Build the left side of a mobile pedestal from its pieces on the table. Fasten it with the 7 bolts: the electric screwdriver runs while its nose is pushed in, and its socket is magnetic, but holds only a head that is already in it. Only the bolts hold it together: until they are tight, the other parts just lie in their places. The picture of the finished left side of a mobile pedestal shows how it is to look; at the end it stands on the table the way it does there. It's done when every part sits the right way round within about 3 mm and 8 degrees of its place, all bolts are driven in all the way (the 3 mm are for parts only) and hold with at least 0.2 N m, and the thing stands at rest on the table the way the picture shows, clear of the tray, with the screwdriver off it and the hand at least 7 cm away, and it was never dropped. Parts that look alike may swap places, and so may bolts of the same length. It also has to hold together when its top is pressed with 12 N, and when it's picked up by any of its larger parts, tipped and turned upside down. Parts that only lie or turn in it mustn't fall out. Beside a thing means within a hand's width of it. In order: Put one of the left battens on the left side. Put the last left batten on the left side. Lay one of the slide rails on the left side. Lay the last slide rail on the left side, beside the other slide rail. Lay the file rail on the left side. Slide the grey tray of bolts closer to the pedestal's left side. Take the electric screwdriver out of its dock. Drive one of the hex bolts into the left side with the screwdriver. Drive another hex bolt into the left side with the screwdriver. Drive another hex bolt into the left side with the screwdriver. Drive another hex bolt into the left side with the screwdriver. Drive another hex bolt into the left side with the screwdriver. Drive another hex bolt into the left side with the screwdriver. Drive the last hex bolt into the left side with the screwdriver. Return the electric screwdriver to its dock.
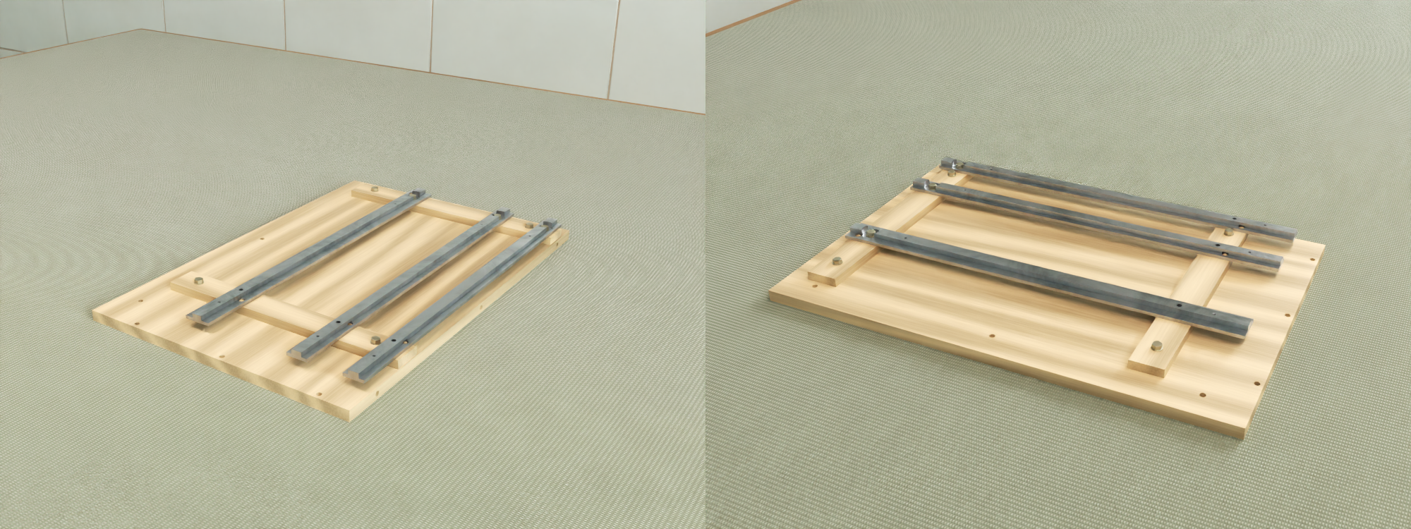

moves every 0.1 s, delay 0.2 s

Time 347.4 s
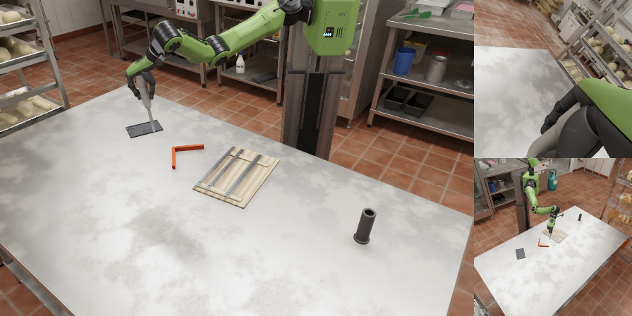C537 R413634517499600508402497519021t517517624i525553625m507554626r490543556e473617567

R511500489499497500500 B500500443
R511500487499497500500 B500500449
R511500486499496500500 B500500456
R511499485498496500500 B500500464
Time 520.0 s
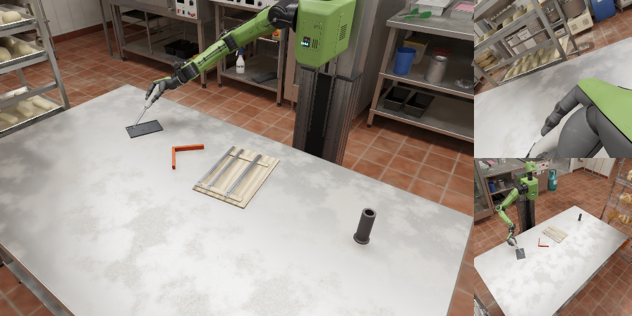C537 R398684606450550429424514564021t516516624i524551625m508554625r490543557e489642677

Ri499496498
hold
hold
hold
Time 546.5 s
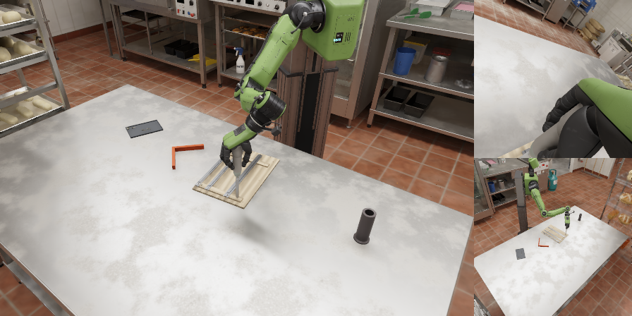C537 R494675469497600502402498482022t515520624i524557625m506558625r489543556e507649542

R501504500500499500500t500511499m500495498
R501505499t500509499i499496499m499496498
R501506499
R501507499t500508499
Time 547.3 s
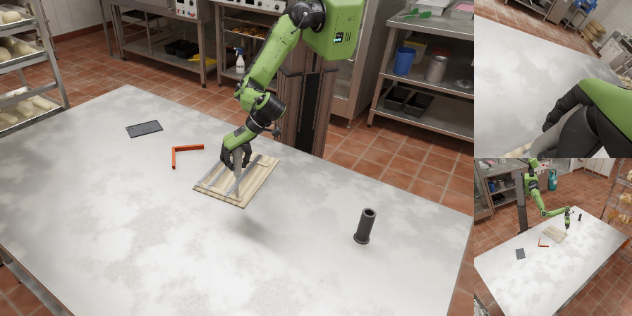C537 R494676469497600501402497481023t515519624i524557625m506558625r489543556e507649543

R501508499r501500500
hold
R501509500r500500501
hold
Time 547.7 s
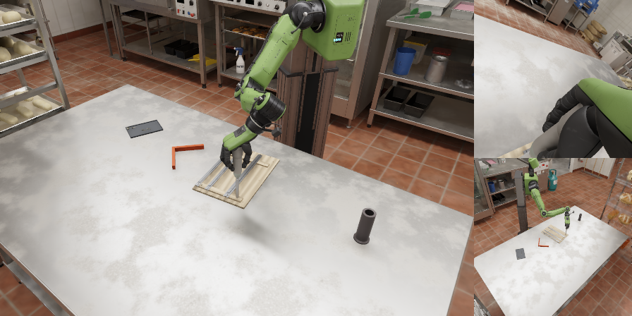C537 R494676469497600501402497481023t515519624i524558625m506558625r490543556e507649543

hold
Rt500506499
hold
R501509500
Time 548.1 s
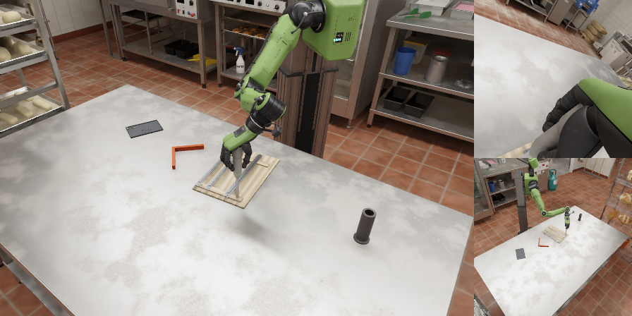C537 R494677469497600501402497480023t515519624i524558625m506558625r489543557e507650543

hold
hold
hold
R501509500
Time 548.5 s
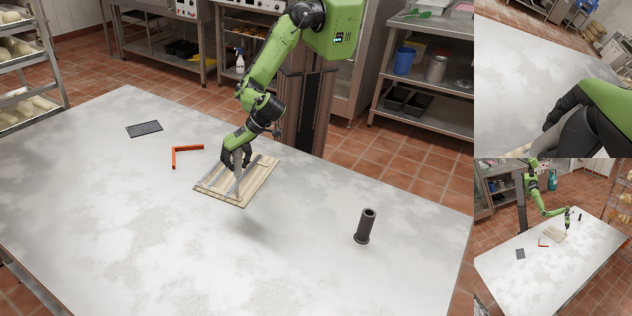C537 R494677469497600501402497480023t515519624i524558625m506558625r489543557e507650543

hold
R501509500m500497499
hold
hold
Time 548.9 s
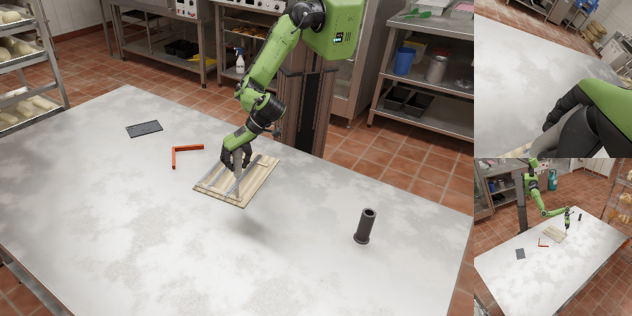C537 R494677469497600501402497480023t515519624i524558625m506558625r489543557e507650543

R501509499
hold
hold
R500509500
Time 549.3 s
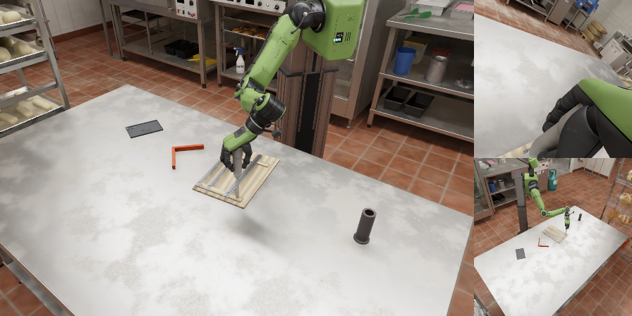C537 R494677468497600501402497480023t515519624i524558625m506558625r489543557e508650543

hold
R501509500
hold
hold
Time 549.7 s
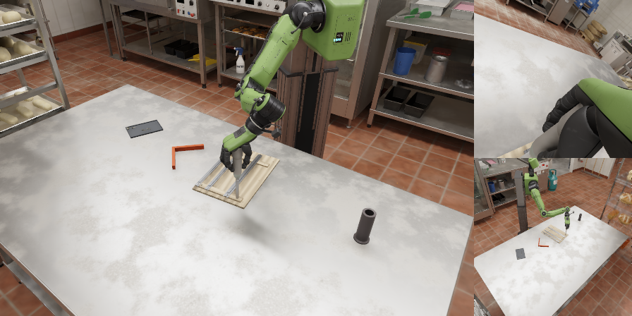C537 R494677468497600501402497480023t515519624i524558625m506558625r489543557e508650543

Rm500496498
R500509500500500500500t502507500
hold
R501509500
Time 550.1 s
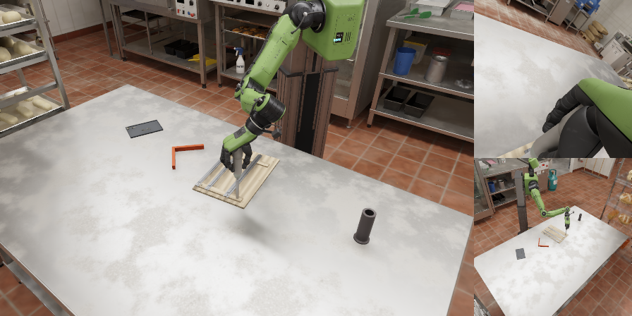C537 R494677468497600501402497480024t514519624i523557625m506558625r489543557e507650543

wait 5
Rt502507499
hold
hold
hold
hold
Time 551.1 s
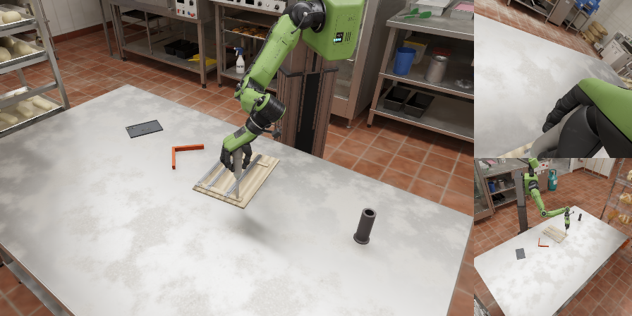C537 R494677469497600501402497480023t515519624i523557625m506558625r489543557e507650543

hold
Rt501509499i499497498m500496498
Rt502515498i499494498m500493497
Rt502520496i498491496m500491495
R500507499
R500505499m499491496r501500499
R500503499500501499500i499492497
R501502500t503520496
R500501501500501500500t502520496
R500499501500501500500
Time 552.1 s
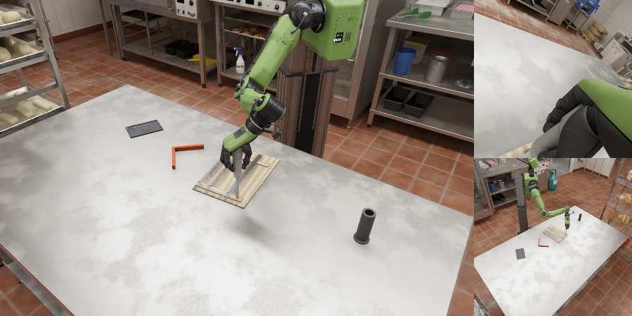C537 R494677468497600502402498481022t515520624i523556624m506557625r489543556e508650543

R499499501500502500500
R498500501500502500500
R498500502500502500500r500500499
R498499502
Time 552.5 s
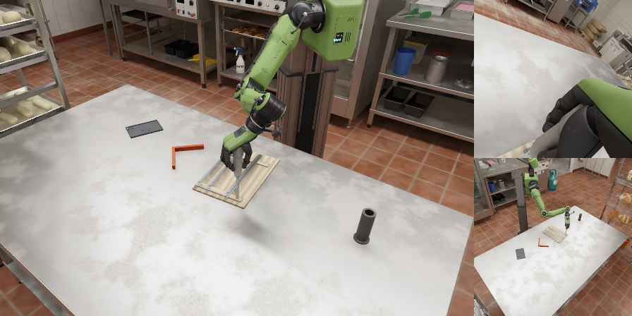C537 R494676468498600502402498482022t515520624i523556625m506557625r490543556e508649542

R499499501
R501499500500498500500
R503498500500497500500
R503498500500497501500
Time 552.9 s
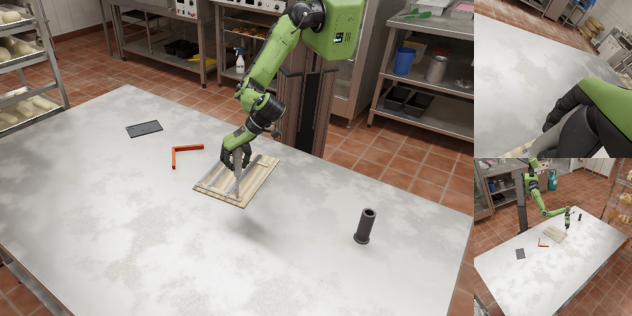C537 R494676468498600502401498483022t515520624i523556625m506557625r489543556e508649542

R501497500499499500500
R499497501500502500500t501519496
R498496501500503500500
R497496501500503500500
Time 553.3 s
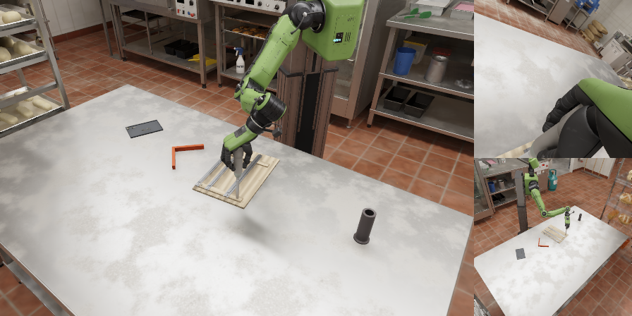C537 R495676468497600502402498481022t516520624i523557625m506557625r489543556e508649543

R499496501
R502496500500499500500
R504496499500497500500t500519496
R504497499500497500500
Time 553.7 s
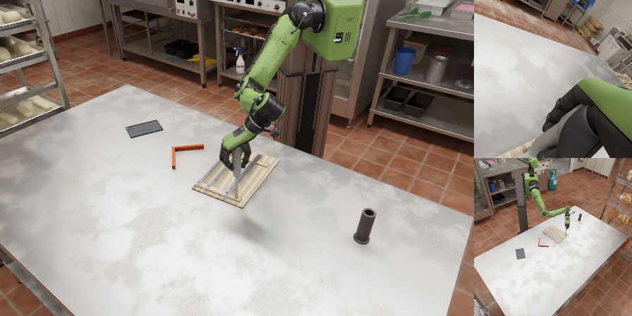C537 R494676469498600502401498484022t516520624i524557625m506557625r489543556e508649542

R502497500
R500499500500501500500
R499498501
hold
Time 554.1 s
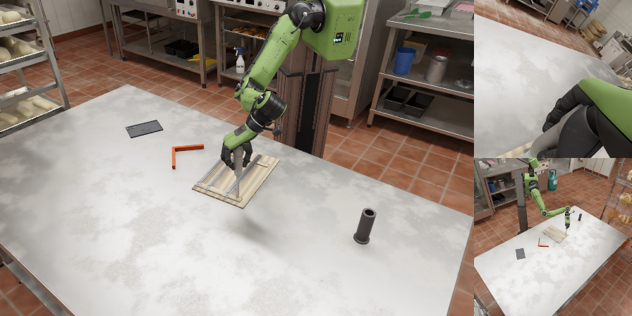C537 R495675468497600502402498481022t516520624i523557625m506557625r489543556e508649542

hold
hold
hold
hold
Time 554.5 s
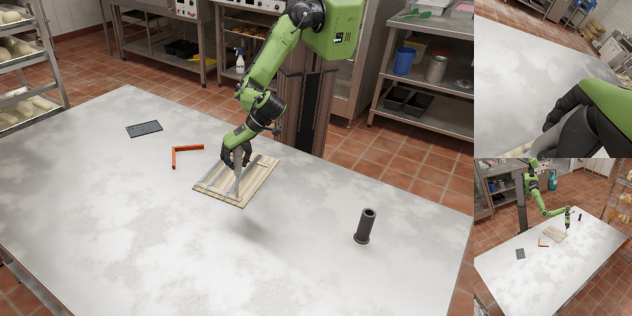C537 R494675468497600502402498482022t516520624i523557625m506557625r489543556e507649542

Rt500519496
hold
hold
hold
Rt499519496
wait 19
R501495500499499500500
R501490500499499501500
R501483500498498502500
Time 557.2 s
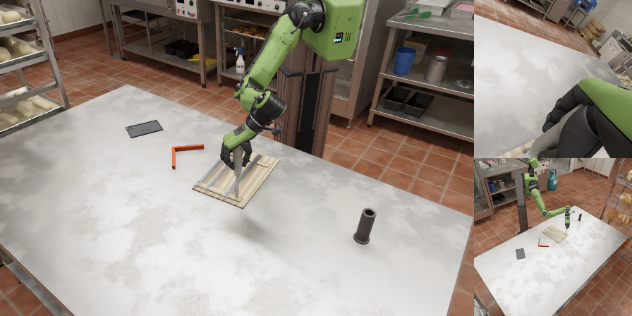C537 R494675468497600502402498482022t515520624i523557625m506557625r489543556e507649542

R501476500496497503500
R501474501496496503500
R501477501497497503500
R501484501498498502500
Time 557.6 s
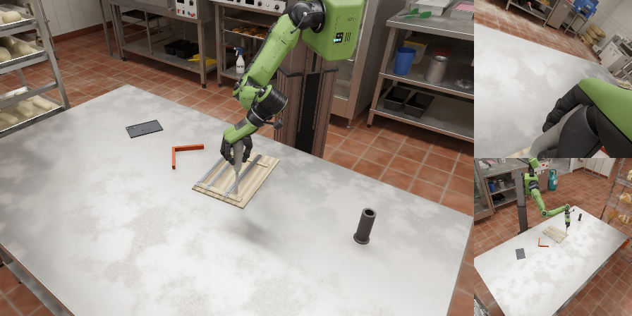C537 R494667468494600498403494479022t515520624i523556625m506557625r489543556e505647542

hold
R501498500
hold
hold
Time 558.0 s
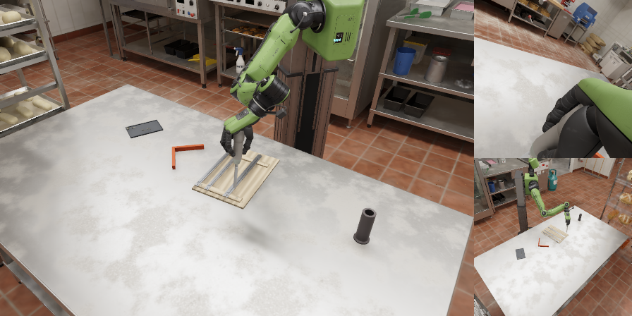C537 R494662468492600495403491476022t515520624i523556625m506557625r489543556e504646542

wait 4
R499499501 B500500495
R496499503500501501500 B500500487
R489499506500504502500 B500500475
R484499509501505503500 B500500465
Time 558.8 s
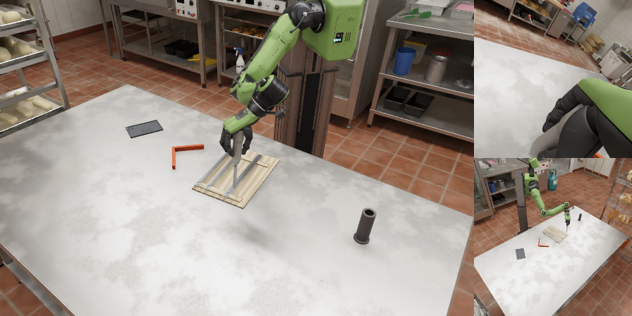C537 R492662470491599496403490478022t515520624i523556625m506557625r489543556e502646544

R481500510501506503500 B500500455
R481501510501506503500 B500500446
R482501510501506503500 B500500437
R484501510501505503500 B500500431
